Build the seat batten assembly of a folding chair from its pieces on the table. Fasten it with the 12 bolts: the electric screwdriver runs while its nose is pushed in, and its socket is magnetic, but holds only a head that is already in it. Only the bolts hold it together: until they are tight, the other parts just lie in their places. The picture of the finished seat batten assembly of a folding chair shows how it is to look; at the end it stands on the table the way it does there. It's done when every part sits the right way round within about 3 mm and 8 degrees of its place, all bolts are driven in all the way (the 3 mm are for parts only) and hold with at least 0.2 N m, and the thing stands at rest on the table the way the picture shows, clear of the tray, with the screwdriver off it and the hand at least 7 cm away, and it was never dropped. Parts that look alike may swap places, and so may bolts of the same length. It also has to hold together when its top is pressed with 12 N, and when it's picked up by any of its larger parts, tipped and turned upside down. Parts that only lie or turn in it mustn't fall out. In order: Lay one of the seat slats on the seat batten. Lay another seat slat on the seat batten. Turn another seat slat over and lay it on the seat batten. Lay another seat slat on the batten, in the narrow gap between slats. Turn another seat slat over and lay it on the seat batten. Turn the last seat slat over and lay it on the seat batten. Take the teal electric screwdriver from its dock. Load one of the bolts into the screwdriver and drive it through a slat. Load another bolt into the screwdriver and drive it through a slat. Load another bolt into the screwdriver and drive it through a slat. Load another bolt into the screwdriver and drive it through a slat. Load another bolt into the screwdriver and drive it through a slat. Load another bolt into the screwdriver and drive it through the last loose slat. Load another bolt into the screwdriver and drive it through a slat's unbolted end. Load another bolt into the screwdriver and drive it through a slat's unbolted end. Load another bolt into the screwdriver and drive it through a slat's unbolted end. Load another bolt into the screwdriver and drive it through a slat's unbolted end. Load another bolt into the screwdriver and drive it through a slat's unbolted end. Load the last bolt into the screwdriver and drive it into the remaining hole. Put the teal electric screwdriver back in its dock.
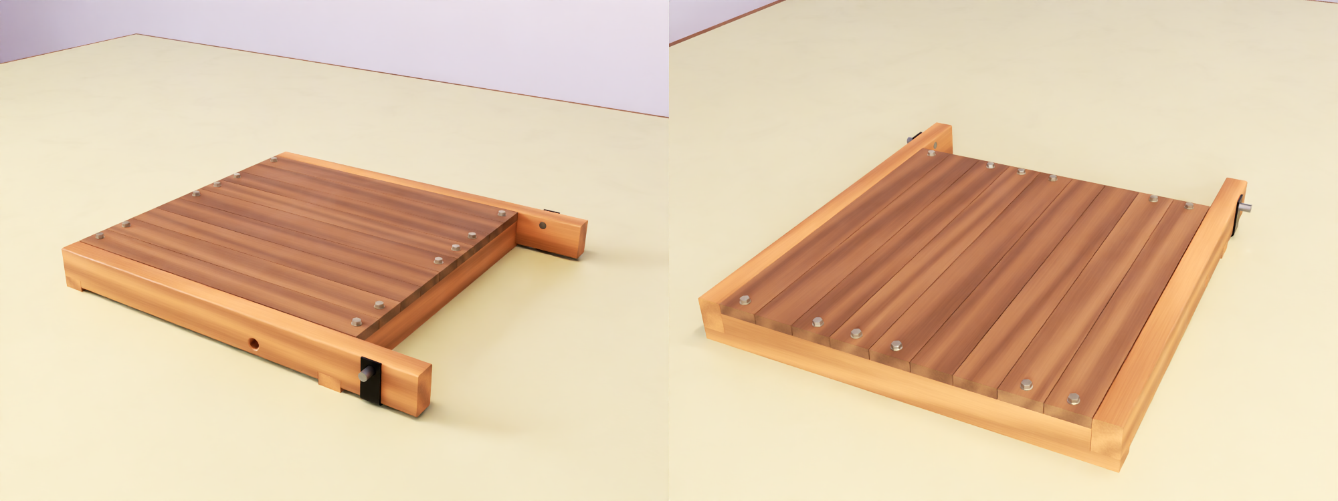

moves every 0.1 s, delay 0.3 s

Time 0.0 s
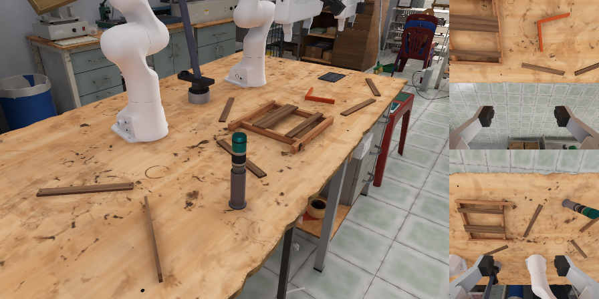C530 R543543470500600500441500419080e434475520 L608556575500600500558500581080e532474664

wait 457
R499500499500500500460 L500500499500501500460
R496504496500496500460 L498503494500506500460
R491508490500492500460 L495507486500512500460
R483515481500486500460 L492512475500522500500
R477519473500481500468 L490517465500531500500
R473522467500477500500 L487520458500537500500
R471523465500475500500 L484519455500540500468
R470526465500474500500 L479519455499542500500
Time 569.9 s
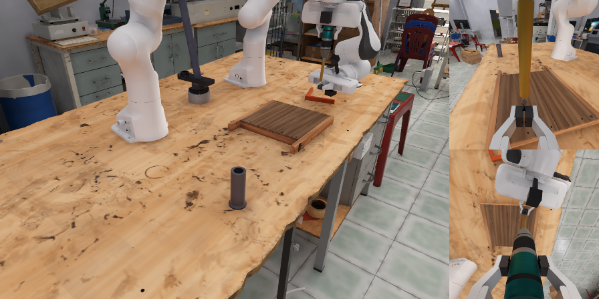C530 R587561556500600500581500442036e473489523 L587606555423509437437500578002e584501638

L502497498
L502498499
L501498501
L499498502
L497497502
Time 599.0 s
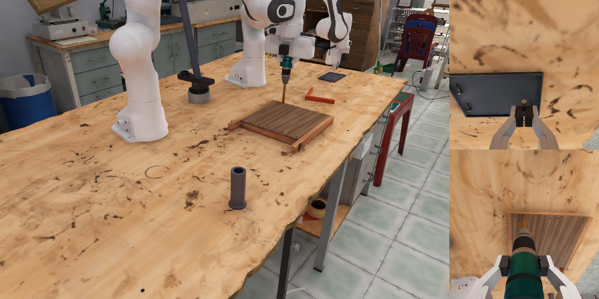C530 R557593577500600500581500442036e465485529 L646629700500600499566500575002e579491681

L475499448502490512500
L475501449501490512500
L477500449501490511500
L477499450502491511500
L476497449502491512500
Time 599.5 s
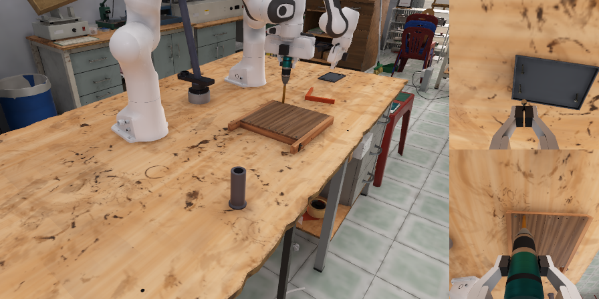C530 R557593577500600500581500442036e465485529 L635624677483598501552508585002e569484671

L475496449501490512500
L474497448501490512500
L475497449501490511500
L475497450501490511500
L476495450501489511500
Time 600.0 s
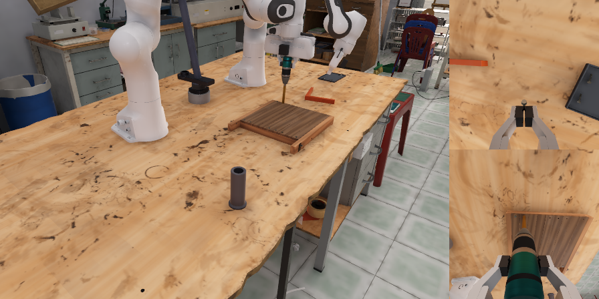C530 R557593577500600500581500442036e465485529 L622622651464593499533514593002e567483663

L476496450501490512500
L477498449501490512500
L476500448501490512500
L475500448501489511500
L475499448501489511500
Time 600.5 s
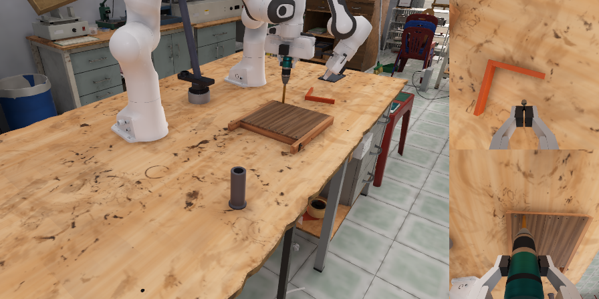C530 R557593577500600500581500442036e465485529 L610620625447585494513515598002e567483657

L476499448500489511500e512509489
L477500448500490511500
L477499448501489512500
L477498447501489512500
L476497447501489511500
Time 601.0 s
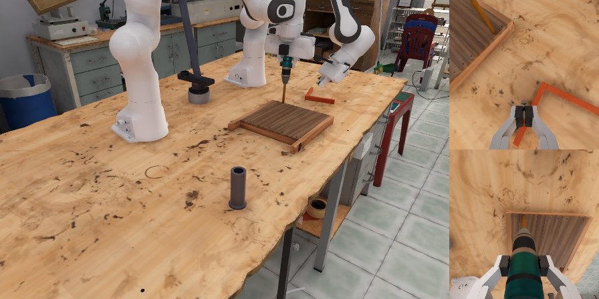C530 R557593577500600500581500442036e465485529 L597620598434573485491512599002e571487650

L475497448501489511500
L473498450501489511500
L474500452500490511500
L478503454500491510500
L484509461500492508500
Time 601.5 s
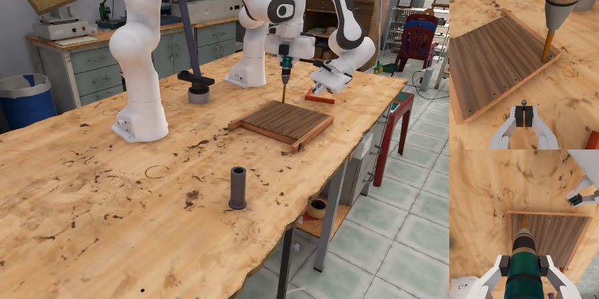C530 R557593577500600500581500442036e465485529 L585618571424560474471505596002e576493642

L492517478500494504500
L497522492
L501519500
L500513501500500500500
L500507501
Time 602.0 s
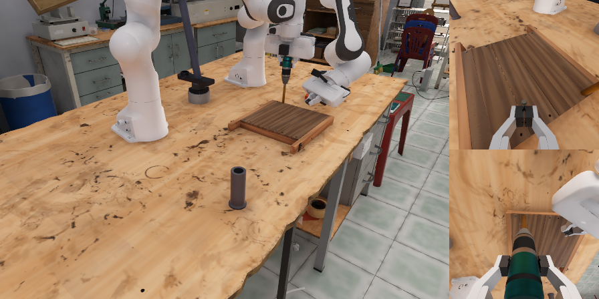C530 R557593577500600500581500442036e465485529 L576623553421550465459499591002e581501634

L499505500
L499504500
L500503500
L500503500
L500503500
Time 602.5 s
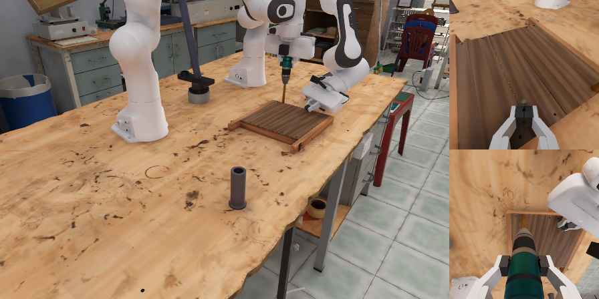C530 R557593577500600500581500442036e465485529 L576628553421550465459500591002e584505633

L500504500
L500504500
hold
hold
hold
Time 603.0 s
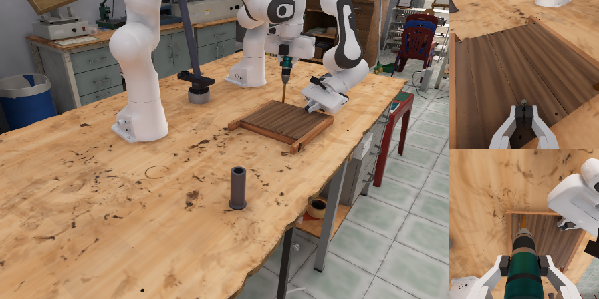C530 R557593577500600500581500442036e465485529 L576629553421550464459500591002e584506632

hold
hold
hold
hold
hold
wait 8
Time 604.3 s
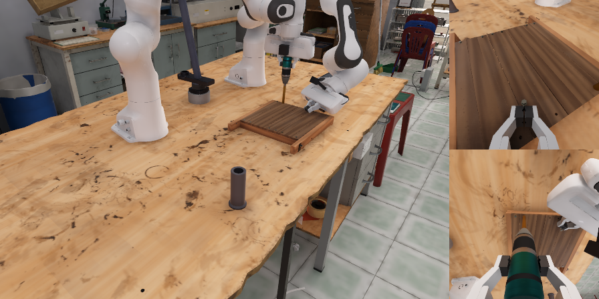C530 R557593577500600500581500442036e465485529 L576629553421550464459500591002e584506632

hold
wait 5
R499503499
R499498499
R499491499
R500483500
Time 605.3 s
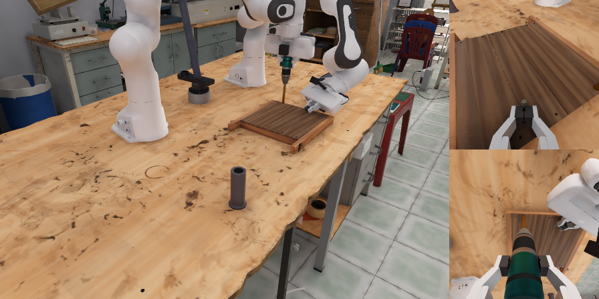C530 R557593577500600500581500442036e465485529 L576629553421550464459500591002e584506632

R500477500 L501502500
R501483501 L501494500
R501490500 L501483502500499501500
R503479499 L501470506499496502500
R508463497 L501465512497492503500
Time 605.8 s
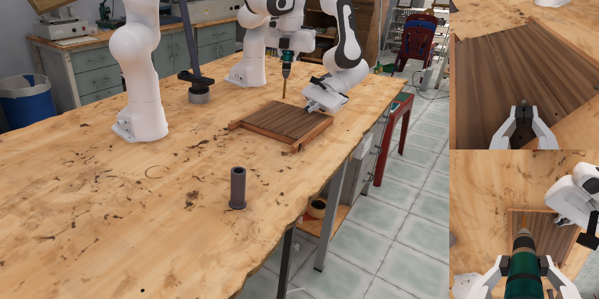C530 R557586577500600500581500442036e461483529 L576629553421550465459500591002e584506632

R518460489 L502474521494485506500
R528469479 L502486525491480509500
R537476473 L505493522490477511500
R540481472 L509494515490477510500
R540484472 L512494508490477510500
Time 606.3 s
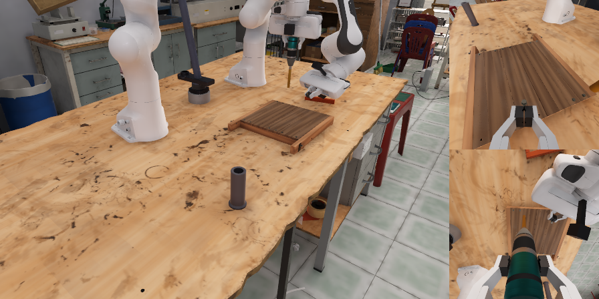C530 R562572574500600500581499442036e458481529 L577616560426543449445502583002e578495640

R537486473 L515495501490477509500
R529487479 L519495494490478509500
R521489484 L520493488491480508500
R514492490 L513491483494486506500
R509495493 L505489479496491504500
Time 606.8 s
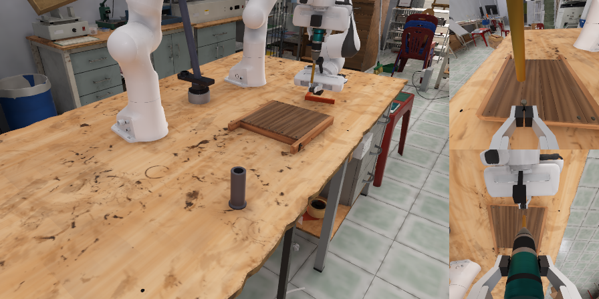C530 R582563560500600500581500442036e469487525 L583613564449520416415503552002e581494649

L498490482
L496493489
L497496495
R500498500
hold
